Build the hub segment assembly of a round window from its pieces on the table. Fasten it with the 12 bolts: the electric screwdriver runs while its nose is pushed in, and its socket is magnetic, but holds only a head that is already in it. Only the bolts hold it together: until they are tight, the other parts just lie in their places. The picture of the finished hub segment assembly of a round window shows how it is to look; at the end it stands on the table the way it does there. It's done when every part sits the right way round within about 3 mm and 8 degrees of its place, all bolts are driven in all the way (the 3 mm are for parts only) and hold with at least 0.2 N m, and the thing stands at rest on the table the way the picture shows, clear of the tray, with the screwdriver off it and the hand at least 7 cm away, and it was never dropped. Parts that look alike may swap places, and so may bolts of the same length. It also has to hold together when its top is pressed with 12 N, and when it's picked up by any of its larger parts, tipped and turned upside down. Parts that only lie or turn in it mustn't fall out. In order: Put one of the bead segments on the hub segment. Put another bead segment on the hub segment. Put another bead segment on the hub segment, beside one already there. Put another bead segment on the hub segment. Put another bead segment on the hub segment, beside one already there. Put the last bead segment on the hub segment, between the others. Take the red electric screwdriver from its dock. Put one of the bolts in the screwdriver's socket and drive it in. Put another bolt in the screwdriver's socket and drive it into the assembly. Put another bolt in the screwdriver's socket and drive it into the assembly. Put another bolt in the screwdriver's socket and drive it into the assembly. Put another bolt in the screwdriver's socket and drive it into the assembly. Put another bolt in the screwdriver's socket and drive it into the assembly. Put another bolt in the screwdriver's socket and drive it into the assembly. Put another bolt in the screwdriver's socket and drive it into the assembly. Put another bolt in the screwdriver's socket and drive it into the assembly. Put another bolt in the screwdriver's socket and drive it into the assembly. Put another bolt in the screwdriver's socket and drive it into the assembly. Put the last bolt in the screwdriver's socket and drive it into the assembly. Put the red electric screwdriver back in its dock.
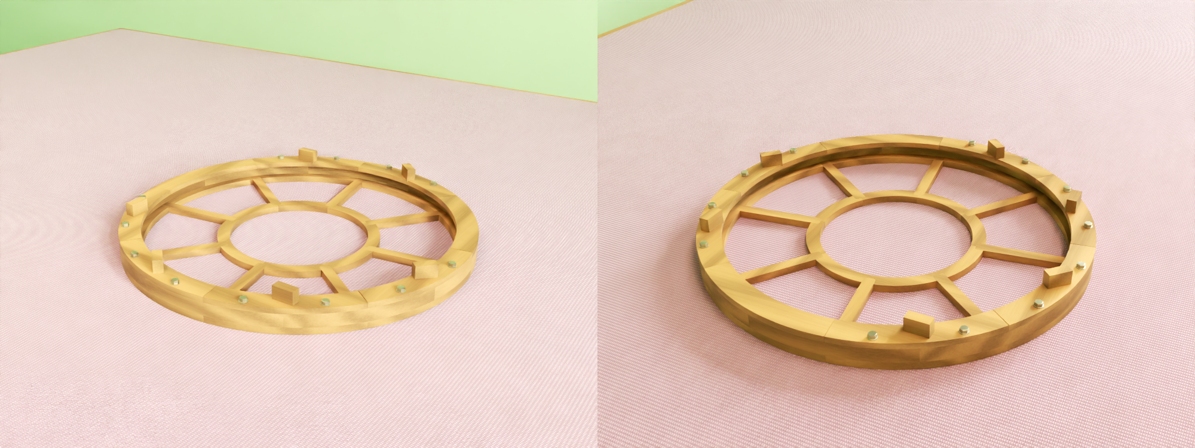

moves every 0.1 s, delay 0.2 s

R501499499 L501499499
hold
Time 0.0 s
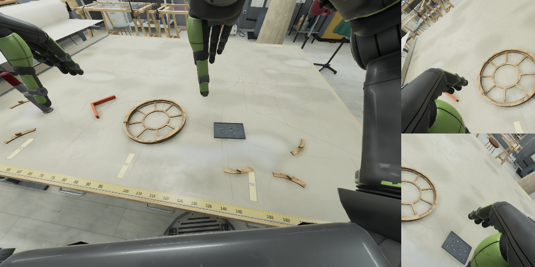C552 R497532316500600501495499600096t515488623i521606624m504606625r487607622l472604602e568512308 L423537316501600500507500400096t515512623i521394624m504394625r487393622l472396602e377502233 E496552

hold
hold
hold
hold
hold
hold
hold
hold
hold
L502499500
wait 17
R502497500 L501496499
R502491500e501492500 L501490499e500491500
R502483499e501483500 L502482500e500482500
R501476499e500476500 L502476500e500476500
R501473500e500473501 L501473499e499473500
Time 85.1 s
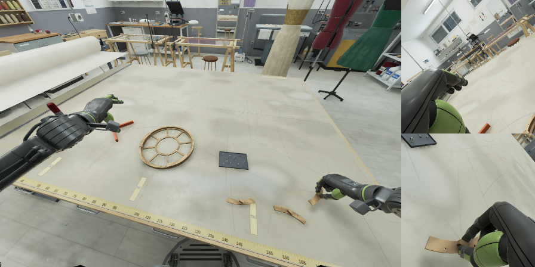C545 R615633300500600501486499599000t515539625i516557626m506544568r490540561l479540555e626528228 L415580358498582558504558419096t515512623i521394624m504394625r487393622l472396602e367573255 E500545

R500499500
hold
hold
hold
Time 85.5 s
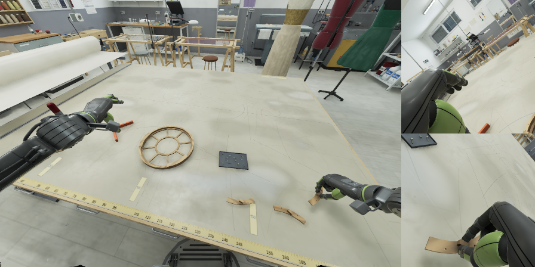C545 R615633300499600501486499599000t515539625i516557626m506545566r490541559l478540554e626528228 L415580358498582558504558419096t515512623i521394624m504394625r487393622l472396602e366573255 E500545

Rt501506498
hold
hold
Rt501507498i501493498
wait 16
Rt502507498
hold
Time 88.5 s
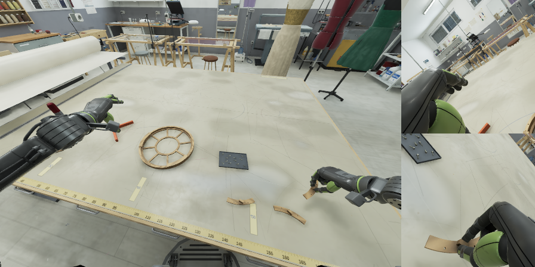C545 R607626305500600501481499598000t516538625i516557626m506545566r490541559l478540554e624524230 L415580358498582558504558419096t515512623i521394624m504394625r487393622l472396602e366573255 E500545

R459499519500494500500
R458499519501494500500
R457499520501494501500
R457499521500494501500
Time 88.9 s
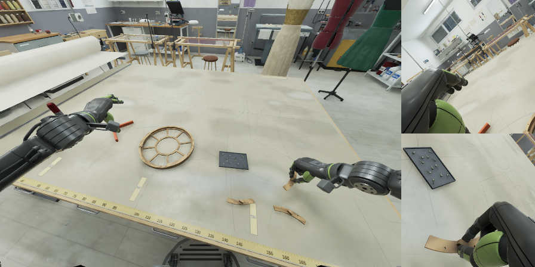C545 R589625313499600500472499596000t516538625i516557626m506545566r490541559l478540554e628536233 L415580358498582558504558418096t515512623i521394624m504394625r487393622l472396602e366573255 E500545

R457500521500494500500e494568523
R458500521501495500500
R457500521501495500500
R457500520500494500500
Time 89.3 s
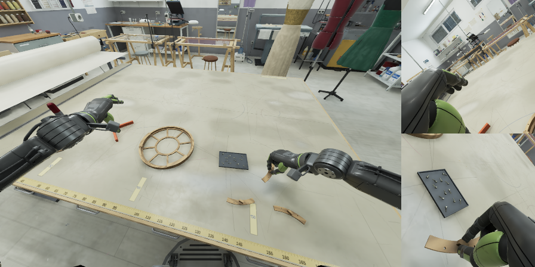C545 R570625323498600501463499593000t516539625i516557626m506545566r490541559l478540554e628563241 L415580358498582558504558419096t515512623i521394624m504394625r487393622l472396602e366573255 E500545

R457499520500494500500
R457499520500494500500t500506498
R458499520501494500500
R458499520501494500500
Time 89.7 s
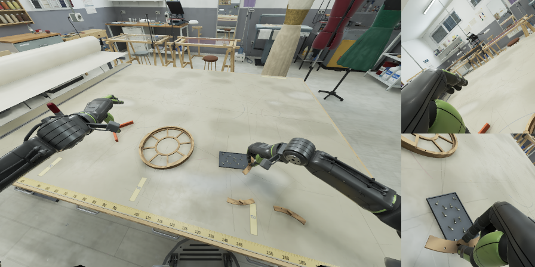C545 R551626332498600500455499590000t516539625i516557626m506545566r490541559l478540554e619585256 L415580358498582558504558418096t515512623i521394624m504394625r487393622l472396602e367573254 E500545

R458498520500495501500
R459498519500495501500
R460499518501494500500
R460499519501494500500
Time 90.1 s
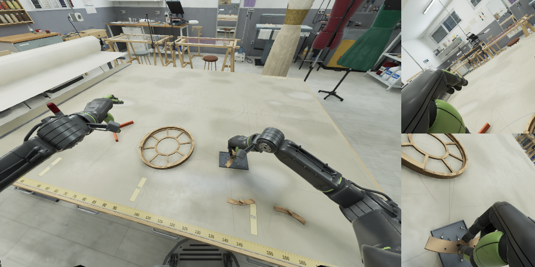C545 R532625342497600500448499585000t515538624i516557626m506545566r490541559l478540554e605595272 L415580358498582558504558418096t515512623i521394624m504394625r487393622l472396602e367573254 E500545

R459498520500495501500
R458498520500494501500
R458498519501494501500
R459499519501495501500
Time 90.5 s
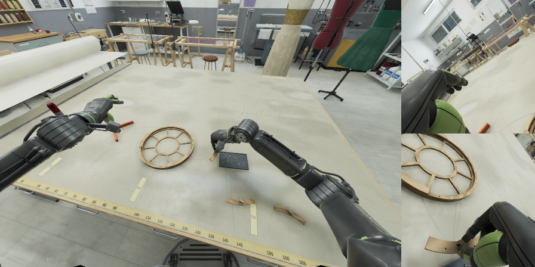C545 R514625351497600499440499580000t515538624i516557626m506545566r490541559l478540554e589598285 L415580357498582558504558418096t515512623i521394624m504394625r487393622l472396602e367573254 E500545

R461501519501495500500
R465505517501495500500
R472511513501496501500
R480517509501497501500
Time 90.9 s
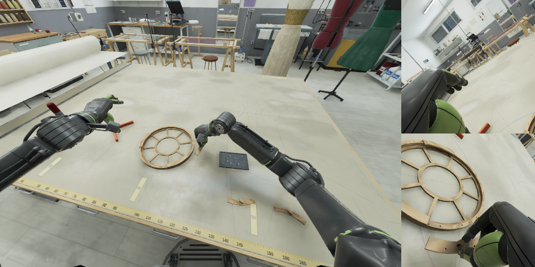C545 R496626360497600499433499575000t515538624i516557626m506545566r490541559l478540554e573596295 L415580357498582558504558418096t515512623i521394624m504394625r487393622l472396602e367573254 E500545

R484520508501497501500
R488518506
R494510503500499500500
R499502500
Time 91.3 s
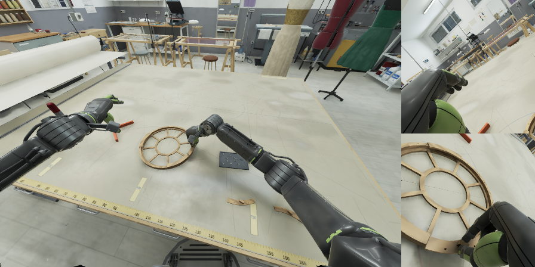C545 R486634365497600499430498571000t515538624i516557626m506545566r490541559l478540554e562596298 L415580357498582558504558418096t515512623i521394624m504394625r487393622l472396602e367573254 E500545

hold
hold
hold
Ri501493498
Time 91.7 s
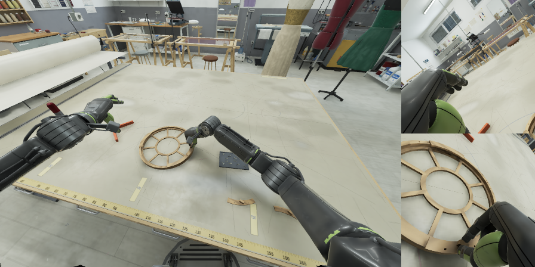C545 R485636365497600499429498571000t515538624i516557626m506545566r490541559l478540554e559597298 L416580357498582558504558418096t515512623i521394624m504394625r487393622l472396602e367573254 E500545

hold
hold
hold
Rt501507498
hold
hold
hold
hold
hold
hold
hold
hold
hold
hold
Rt501506498
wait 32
R502500501501500501500
R504503504502501503500
R504505504502501503500
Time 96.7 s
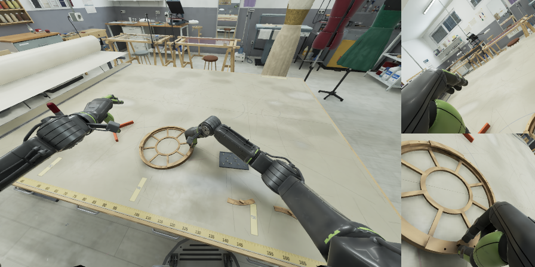C545 R485636365497600499429498571000t515538624i516557626m506545566r490541559l478540554e560597298 L415580357498582558504558418096t515512623i521394624m504394625r487393622l472396602e367573254 E500545

R502506501
R499504499
R498502499
R498501499
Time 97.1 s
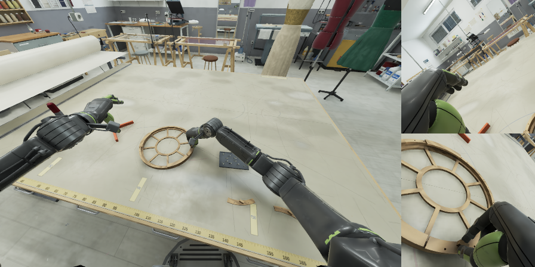C545 R486638367494600502430494571000t515538624i516557626m506545566r490541559l478540554e560598297 L415580357498582558504558418096t515512623i521394624m504394625r487393622l472396602e367573254 E500545

R499501499
R499501499
hold
hold
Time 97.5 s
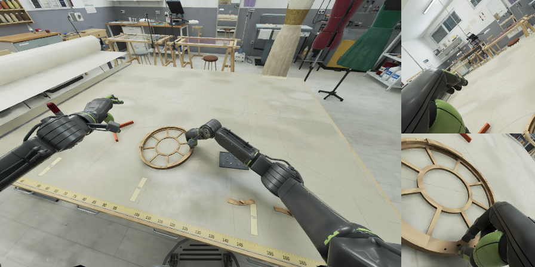C545 R485639367494600502430495571000t515538624i516557626m506545566r490541559l478540554e559598297 L415580357498582558504558418096t515512623i521394624m504394625r487393622l472396602e367573254 E500545

hold
R500500499
hold
Rt500506498
Rt500505499
hold
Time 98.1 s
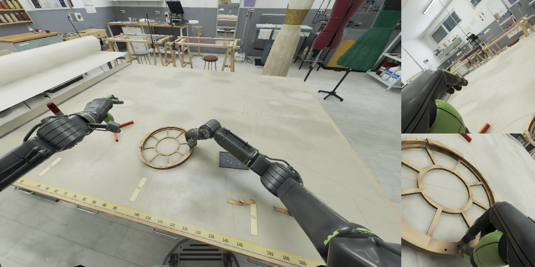C545 R485639367494600502430495571000t515540624i516554625m506545566r490541559l479541554e559599297 L415580357498582558504558418096t515512623i521394624m504394625r487393622l472396602e367573254 E500545

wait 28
Rt501505498
hold
hold
hold
hold
hold
hold
hold
hold
hold
hold
hold
hold
hold
hold
hold
hold
hold
hold
Rt500503499i500498499
Rt500501500i500499500
Rt500498500i500502500
Rt500496500i500504500
Rt500491500i499509500m500500502r500500501l500500501
Rt500489500m500498504r500499504l500499503
Rt500488500m500499504r500499505l500499504
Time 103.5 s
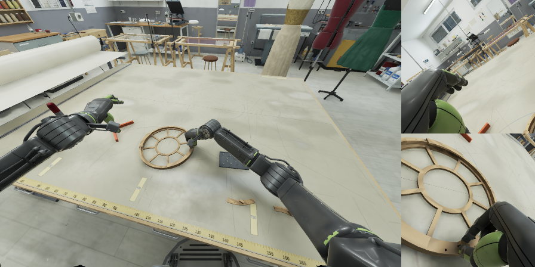C545 R485639367494600502430495571000t515539624i516556625m506545566r490541559l479541554e559599297 L415580357498582558504558418096t515512623i521394624m504394625r487393622l472396602e367573254 E500545

Rt500490501m500499504r500499505l500499504
Rt500498501
Rt500502501m500500502r500500502l500500502
R501496499t500504500m500500502
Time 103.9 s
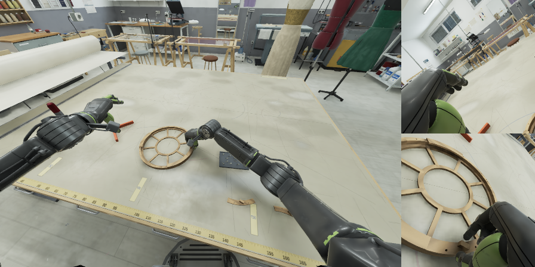C545 R485640367494600502430495571012t515527624i515564625m506543570r490540564l479539557e559599297 L415580357498582558504558418096t515512623i521394624m504394625r487393622l472396602e367573254 E500545

R501491499m500500502
R501485499
R501479499m500501501e503490506
R501481499
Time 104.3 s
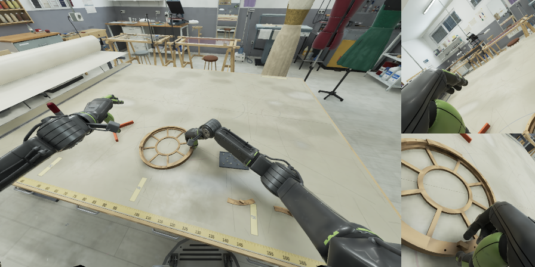C545 R485638367494600502430495571010t515529624i515564625m507543573r490540566l479539559e559598297 L416580357499582558504558418096t515512623i521394624m504394625r487393622l472396602e367573254 E500545

R500490499
R501497499
hold
hold
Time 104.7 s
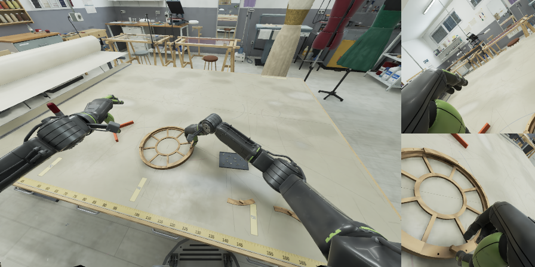C545 R485632367494600502430494571010t515529624i515564625m507544574r490540566l479539559e560596299 L415580357498582558504558418096t515512623i521394624m504394625r487393622l472396602e367573254 E500545

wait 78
R501497499
R501490499
R501483500
R501486500
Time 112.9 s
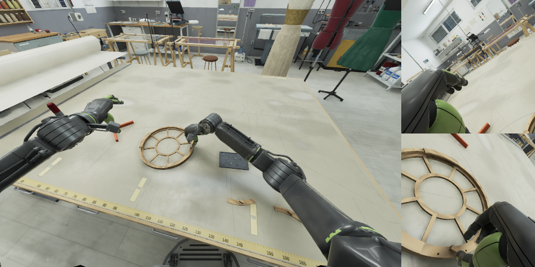C545 R485631367494600502430495571010t515529624i515564625m507544574r490540566l479539559e560595299 L415580357498582558504558418096t515512623i521394624m504394625r487393622l472396602e367573254 E500545

hold
hold
hold
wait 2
B496499500
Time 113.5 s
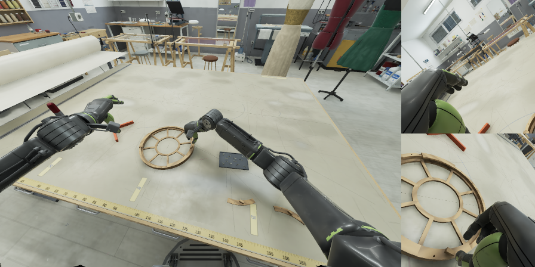C545 R485627367494600502430495571010t515529624i515564625m507544574r490540566l479539559e561594300 L415580357498582558504558418096t515512623i521394624m504394625r487393622l472396602e367573254 E500545

B485495500
B471491500
R503496494501500500500 B459488500
B450485500
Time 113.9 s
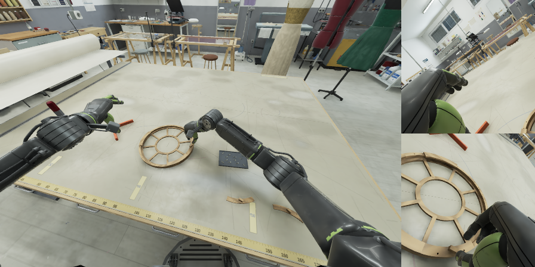C546 R485628366494600501430495571010t515529624i515564625m507544574r490540566l479539559e562594297 L416581356499582557504557418096t515512623i521394624m504394625r487393622l472396602e368573251 E500545

B446484500
B447484500
B452485500
B461488500
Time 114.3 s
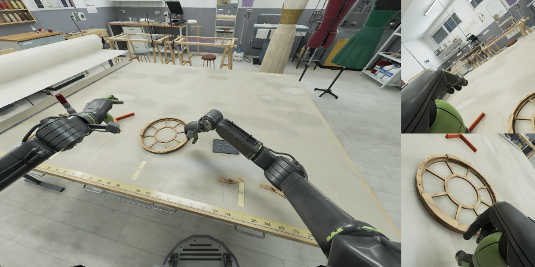C545 R485627367494600502430494571010t515529624i515564625m507544574r490540566l479539559e560594304 L416580357498581558504558419096t515512623i521394624m504394625r487393622l472396602e366573257 E500545

B474492500
B488497500
hold
hold
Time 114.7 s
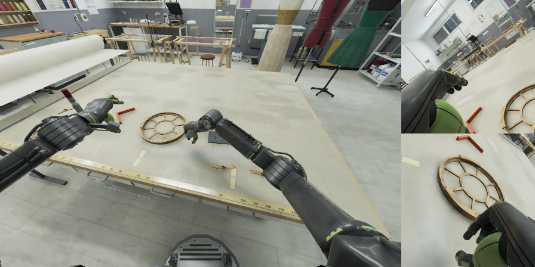C545 R485626368494600502430494571010t515529624i515564625m507544574r490540566l479539559e560594303 L415580358498581558504558419096t515512623i521394624m504394625r487393622l472396602e366573257 E500545

hold
hold
hold
hold
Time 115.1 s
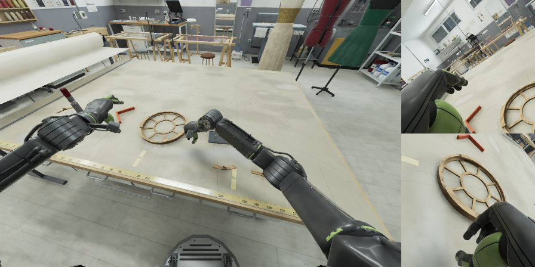C545 R485627367494600502430495571010t515529624i515564625m507544574r490540566l479539559e561594299 L415581357499582557504557418096t515512623i521394624m504394625r487393622l472396602e368573253 E500545

hold
hold
hold
hold
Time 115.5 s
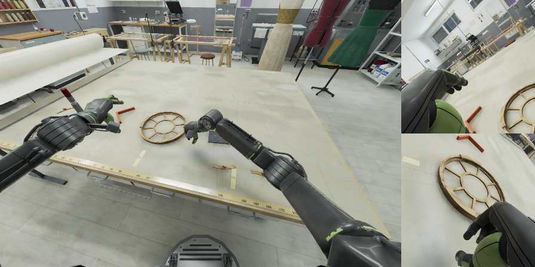C545 R485627367494600502430495571010t515529624i515564625m507544574r490540566l479539559e561594300 L415580357498582558504558418096t515512623i521394624m504394625r487393622l472396602e367573254 E500545

hold
hold
hold
hold
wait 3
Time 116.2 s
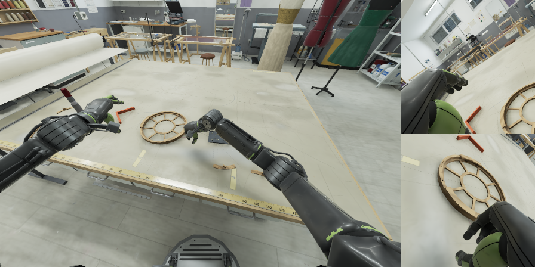C545 R485627367494600502430495571010t515529624i515564625m507544574r490540566l479539559e561594300 L415580357498582558504558418096t515512623i521394624m504394625r487393622l472396602e367573254 E500545

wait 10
Li499500500m500507500r500502500
Li497500500m500533494r500520501l501508504
Li495500500m501556473r501552487l503537506
Li495500500m502551457r502563457l507561486
Lm502529460r502543447l506555457
Lr502515460l504527453
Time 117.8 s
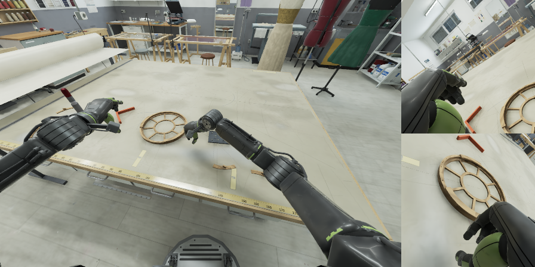C545 R485627367494600502430495571010t515529624i515564625m507544574r490540566l479539559e561594300 L415580357498582558504558418075t515512623i516395624m505448601r488445608l474434608e367573254 E500545

Lm500503491r501501486l501504471
Lm500500494r500500498l500499493
Lm500500496r500500497l501500497
hold
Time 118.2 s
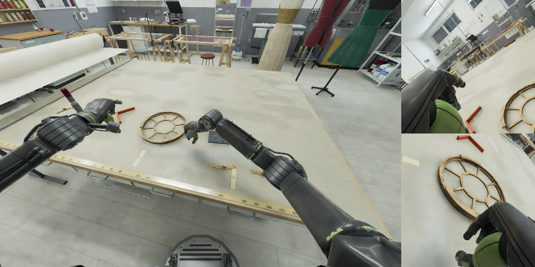C545 R485627367494600502430495571010t515529624i515564625m507544574r490540566l479539559e561594300 L415580357498582558504558418071t515512623i515395624m506457578r490460569l479461562e367573254 E500545

Lr500500498
Lr500500499
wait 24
R502498499 L502499499t500496501i500508501
R507492497500502500500 L510502498499501500500t500488502i500517502
R515484495501505501500 L520505496497503500500t500489501i500516501
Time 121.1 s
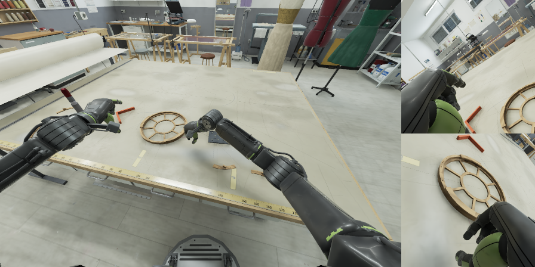C545 R485627367494600502430495571010t515529624i515564625m507544574r490540566l479539559e561594300 L415580357498582558504558418071t515512623i515395624m506457574r490460566l479461559e367573254 E500545

R524476493502508501500 L532509494495505500500t500487500i500513500
R531471491502510501500 L542512493494506500500t500490500i500512500
R536475490501510501500 L546513494493507501500t500489500i500513500
R539484489501511501500 L546513494493507501500t500488500i500512500
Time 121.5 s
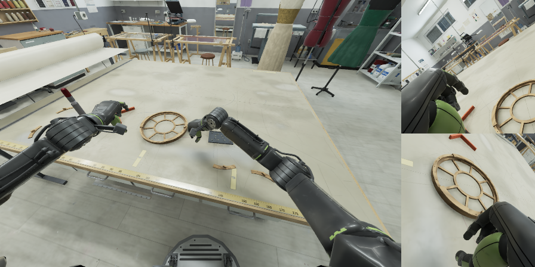C545 R491621365494600504435493576010t515529624i515564625m507544574r490540566l479539559e567594299 L424584356501584554501554416050t515500625i515413625m506457574r490460566l479461559e370577258 E500545

R541492488502511501500 L545513494493507500500t500489500i500512500
R544496487502511501500 L545514493493507500500t500490500i500510500
R546498487501511500500 L545514492493507501500t500491500i500505500
R546499488501511500500 L545513492493507502500t500490500i500504500e527510526
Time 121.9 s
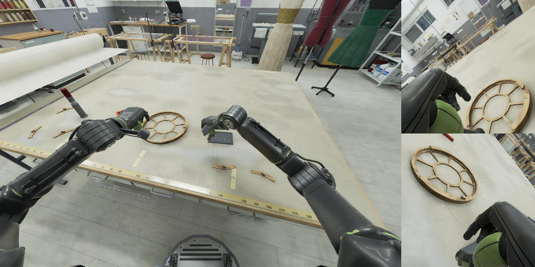C545 R507613361493599508449489585010t515529624i515564625m507544574r490540566l479539559e580595293 L443590353506589544491545411028t515486625i515427625m506457574r490460566l479461559e379587270 E500545

R547498488502510501500 L544513493493507502500t500498499i500504499
R548498487502511501500 L543514494494507501500t501488497i502516496m500500498r500499498l500499499
R546499486502511500500 L544515493494507501500t502476492i504526490m500500497r500500497l500500497
R544499487502511500500 L544514493493506502500t503468488i505530486m500500497r500500497
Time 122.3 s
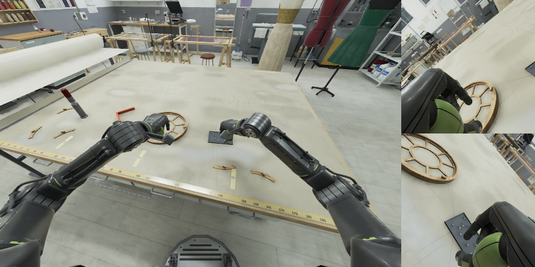C545 R528613356493599512464486592010t515529624i515564625m507544574r490540566l479539559e595596282 L463597349508594534481534408015t515476625i515434625m506457574r490460566l479461559e391593282 E500545

R546500487502511500500 L544514494493507502500t502479492i503516492m500500497r500500497l501500497
R548501486502511499500 L545514494493507502500t499510504i497483506m500500502r500500502l500500502e534504519
R547500486502511499500e529482468 L544514493494507502500r500500502l500500502
R546498486502511500500 L543514493494507502500m500500502
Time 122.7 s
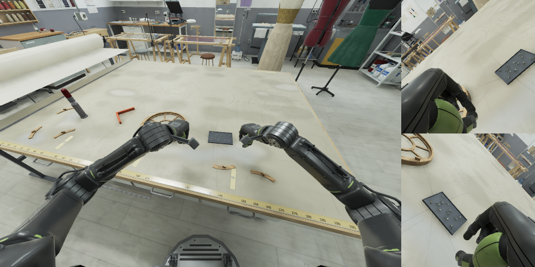C545 R548613350495598517481483597010t515529624i515564625m507544574r490540566l479539559e608594268 L483605346508597523470524408000t516461620i518452620m506457571r490460563l479461556e406597290 E500545

R545498486502510500500 L541517494494507502500m500500502r500500501l500500502
R543499486502510500500 L539521494494506502500
R535499489501509499500 L533521495495505502500
R525499492501507499500 L525518496497504501500i500499500
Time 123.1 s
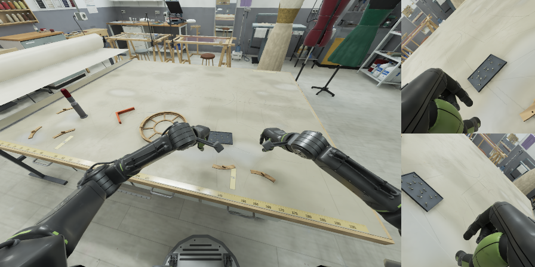C545 R569613344498598520497479598010t515529624i515564625m507544574r490540566l479539559e620584253 L502612343506599512459514410009t515471624i515436626m506457573r490460565l479461559e421598297 E500545

R512499496 L520518497498503501500
R503499498 L519520496498503501500
L520521496497503501500
L519523497497503501500e516502500
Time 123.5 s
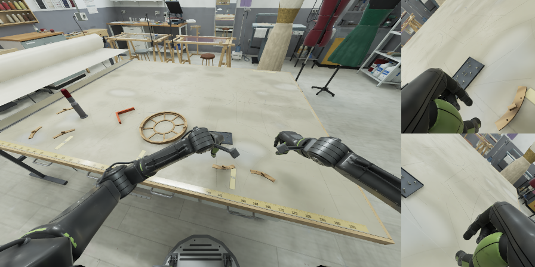C545 R581613340501598522507478597010t515529624i515564625m507544574r490540566l479539559e624576245 L514621342503600506453507412010t515472624i515435626m506457575r490460566l479461560e432600298 E500545

L519523497498503501500
L518521497498503501500
L511512497
hold
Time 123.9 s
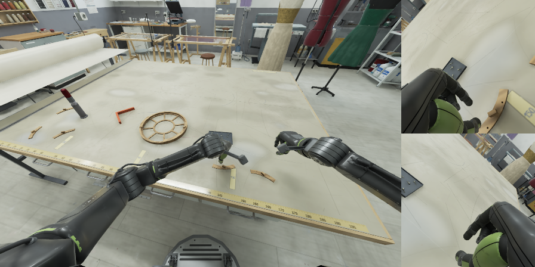C545 R581613340501598522507478597010t515529624i515564625m507544574r490540566l479539559e625575245 L524632340501600501449502414011t515472624i515435626m506457575r490460566l479461560e439602297 E500545

hold
L498499500
hold
hold
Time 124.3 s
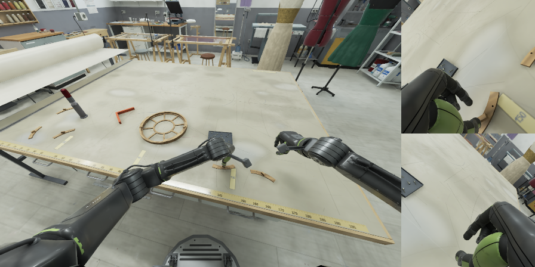C545 R581613340501598522507478597010t515529624i515564625m507544574r490540566l479539559e624575245 L527635339500600500448500415011t515472624i515435626m506457575r490460566l479461560e441602296 E500545

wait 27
L499502499t500498500i500502500
L498513499500501500500t500494499i500506499m500500498r500499498l500500498
L496521499t500493498i500506498m500500497r500500497l501500497
L497518499t499500500i500499500m500499500r500500501l501500500
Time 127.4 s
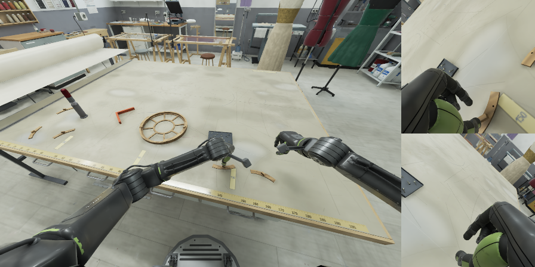C545 R581613340501598522507478597010t515529624i515564625m507544574r490540566l479539559e624576245 L527635340501600500448501415010t515471624i515435626m506457575r490460566l479461560e441603296 E500545

L499512499t500503501i500497501m500500501l500500501
L500506499r500500502
L499503499
L499502499
